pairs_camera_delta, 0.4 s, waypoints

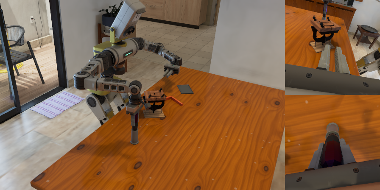R -42 146 1535, -2 88 47, -43 42 -80, 33. L 169 -139 1996, -49 55 -68, -87 -24 43, 12. Base. Camera 993, 3 -88 -47

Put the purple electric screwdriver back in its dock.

R: position x=+0 y=+2 z=+1 grip=-10 | L: position x=+0 y=+0 z=+0 | base forward=+0 left=+0 turn_left=+0.0
